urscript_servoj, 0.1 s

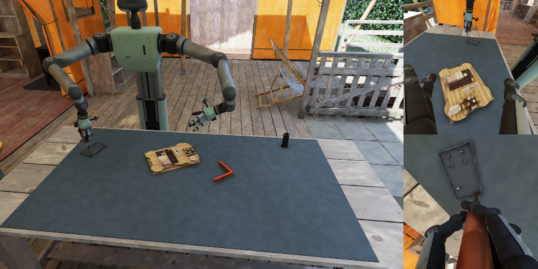R joints 74 45 -101 97 -73 -21 82, 488 -279 132, 4 -13 -99, 50 86 -9, 26, tips 0 -14 143, 23 -9 143, 0 30 147, -23 -2 145. L joints 67 68 -92 61 -79 68 74, 451 400 271, 0 -91 -42, -100 0 0, 126, tips 0 76 145, 23 -102 130, 0 -74 147, -23 -102 129. Torso joints 872. Base. Camera 1808 554 987, -85 -6 -52, -7 100 0
servoj([1.2860, 0.7810, -1.7649, 1.6981, -1.2751, -0.3592, 1.4368]) # right
rq_move(203) # right
set_thumb([0.000, -0.014, 0.143]) # right
set_index([0.023, -0.009, 0.143]) # right
set_middle([0.000, 0.030, 0.147]) # right
set_ring([-0.023, -0.002, 0.145]) # right
servoj([1.1611, 1.1828, -1.5992, 1.0669, -1.3805, 1.1807, 1.2969]) # left
rq_move(0) # left
set_thumb([0.000, 0.076, 0.145]) # left
set_index([0.023, -0.102, 0.130]) # left
set_middle([0.000, -0.074, 0.147]) # left
set_ring([-0.023, -0.102, 0.129]) # left
set_torso([0.872])
set_base([0.000, 0.000, 0.0000])

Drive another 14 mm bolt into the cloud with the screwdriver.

servoj([1.2804, 0.7826, -1.7659, 1.6969, -1.2683, -0.3632, 1.4326]) # right
rq_move(233) # right
set_thumb([0.000, 0.011, 0.130]) # right
set_middle([0.000, -0.003, 0.135]) # right
set_ring([-0.023, -0.005, 0.144]) # right
servoj([1.1639, 1.1811, -1.6042, 1.0645, -1.3825, 1.1832, 1.2933]) # left
set_index([0.023, -0.103, 0.128]) # left
